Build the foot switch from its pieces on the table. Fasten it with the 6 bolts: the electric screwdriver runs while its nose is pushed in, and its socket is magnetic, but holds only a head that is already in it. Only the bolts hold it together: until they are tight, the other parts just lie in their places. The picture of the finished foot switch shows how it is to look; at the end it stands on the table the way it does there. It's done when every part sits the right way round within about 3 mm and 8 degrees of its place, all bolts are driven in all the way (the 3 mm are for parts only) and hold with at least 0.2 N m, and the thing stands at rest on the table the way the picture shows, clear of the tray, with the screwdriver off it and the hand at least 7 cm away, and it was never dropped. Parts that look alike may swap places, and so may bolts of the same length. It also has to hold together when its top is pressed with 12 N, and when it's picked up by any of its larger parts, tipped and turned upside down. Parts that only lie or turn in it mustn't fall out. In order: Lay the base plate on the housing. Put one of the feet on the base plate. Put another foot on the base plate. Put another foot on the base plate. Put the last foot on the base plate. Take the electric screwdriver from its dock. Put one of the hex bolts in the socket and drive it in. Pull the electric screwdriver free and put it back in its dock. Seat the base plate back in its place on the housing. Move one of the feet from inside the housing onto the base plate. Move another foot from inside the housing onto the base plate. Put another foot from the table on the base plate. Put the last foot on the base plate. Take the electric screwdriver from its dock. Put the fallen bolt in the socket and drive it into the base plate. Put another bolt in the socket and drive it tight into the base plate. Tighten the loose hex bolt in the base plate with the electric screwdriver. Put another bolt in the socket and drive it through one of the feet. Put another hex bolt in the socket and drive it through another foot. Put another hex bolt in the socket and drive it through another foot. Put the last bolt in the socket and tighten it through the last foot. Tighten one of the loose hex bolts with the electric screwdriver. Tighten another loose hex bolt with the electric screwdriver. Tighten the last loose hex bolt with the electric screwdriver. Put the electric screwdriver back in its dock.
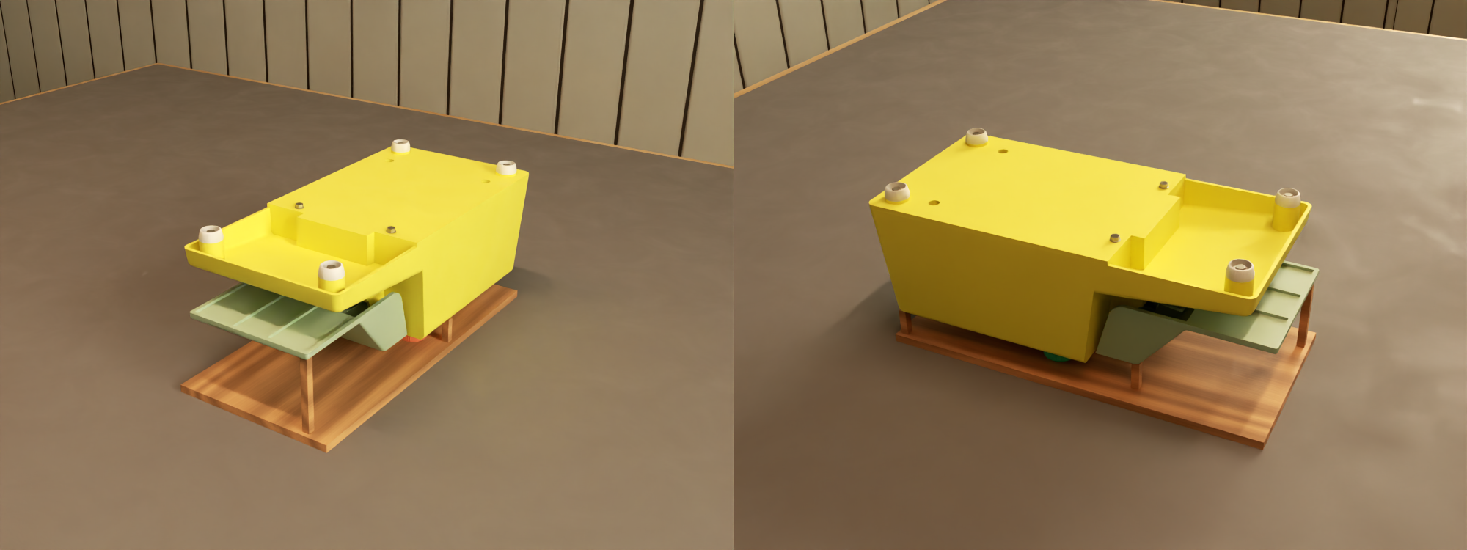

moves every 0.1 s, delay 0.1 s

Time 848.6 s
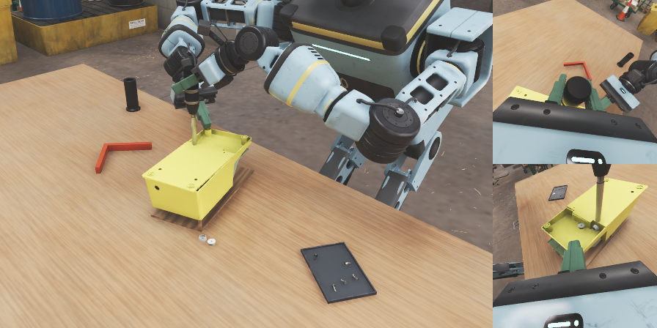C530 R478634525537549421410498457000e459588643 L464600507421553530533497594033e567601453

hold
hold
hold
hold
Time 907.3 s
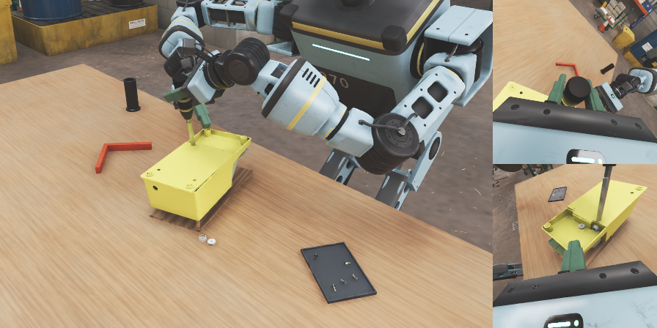C530 R477634525537547420410498457000e459588643 L461599497425546547534466588034e568610454

L497508492500498498500
L498508494499499499500
L498508495498499499500
R500517501 L498507495498500499500
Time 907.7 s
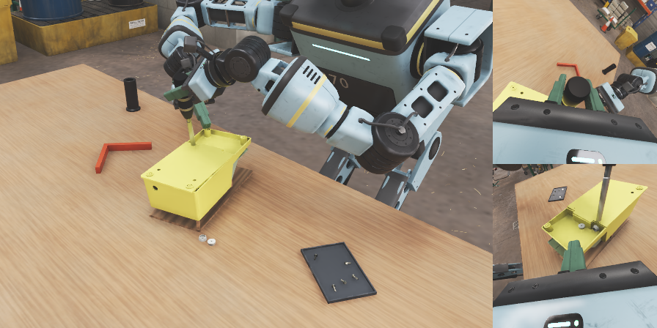C530 R477634525537548420410498457000e459588643 L461598497424547545534469589033e568609454

L498507495499499498500
hold
hold
hold
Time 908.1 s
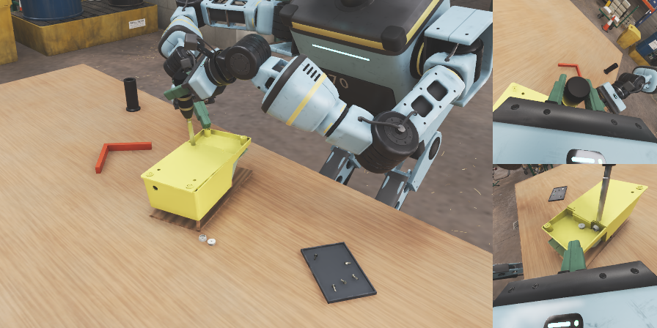C530 R477634525537548420410498457000e459588643 L461598498424548544533471590033e568609454

hold
hold
hold
hold
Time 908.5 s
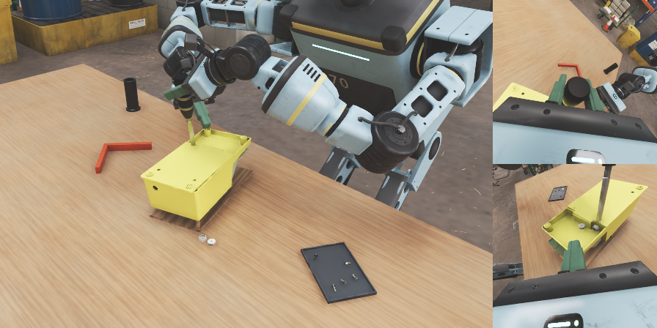C530 R477634525537548421410498457000e459588643 L461598498424548544533471590033e568609454

hold
hold
hold
hold
